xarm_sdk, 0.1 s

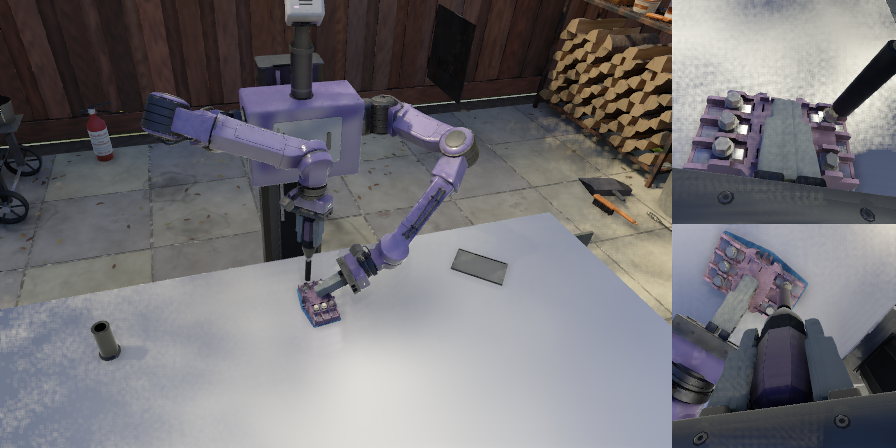R 435 -74 182, 12 -6 -99, -69 -72 -4, 34. L 493 -60 50, 4 -91 -41, -100 -5 0, 0. Base. Camera 1320 -309 958, -74 25 -62, 29 96 4
right.set_servo_cartesian([434.5, -73.8, 181.8, -177.7, -7.7, -43.9])
right.set_gripper_position(308)
left.set_servo_cartesian([492.8, -59.7, 50.3, 179.6, -65.9, -86.8])
left.set_gripper_position(0)
base.move(0.0, 0.0, 0.0)

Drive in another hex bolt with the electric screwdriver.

right.set_servo_cartesian([432.7, -77.6, 178.7, -177.7, -8.8, -42.9])
right.set_gripper_position(0)
left.set_servo_cartesian([493.0, -59.7, 50.0, 179.6, -65.8, -86.8])
